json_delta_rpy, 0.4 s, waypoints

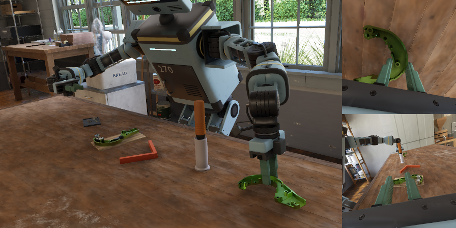R 498 -229 944, 0 100 0, 100 0 -1, 26. L 490 718 797, 1 9 -100, -100 -2 -1, 29. Base. Camera 1262 1144 1264, -67 -68 -30, -70 71 -7

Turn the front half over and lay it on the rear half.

{"right": {"position": {"x": 0.0, "y": 0.1, "z": 0.1}, "rotation": {"roll": 0.0, "pitch": -0.1, "yaw": 0.1}, "grip": 0.23}, "left": {"position": {"x": 1.2, "y": -0.3, "z": 18.1}, "rotation": {"roll": 0.1, "pitch": -0.1, "yaw": 0.0}, "grip": 0.01}}
